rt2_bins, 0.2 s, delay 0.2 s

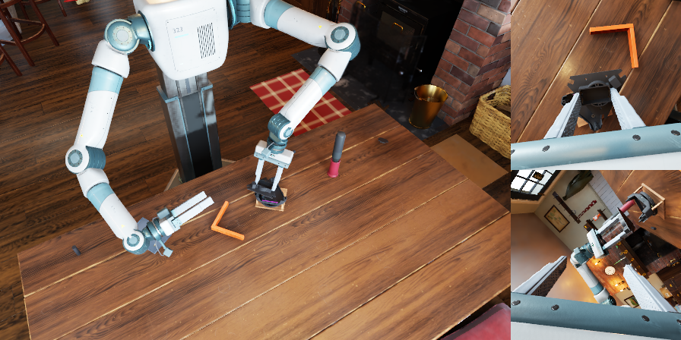R 577 -201 227, -7 98 17, -75 6 -65, 114. L 558 45 133, 4 -25 -97, -77 -62 13, 58. Base. Camera 1318 -409 1220, -58 31 -75, 49 87 -2

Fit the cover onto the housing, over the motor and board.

0 128 128 128 128 128 128 28 127 132 124 134 128 133 160 128 128 128
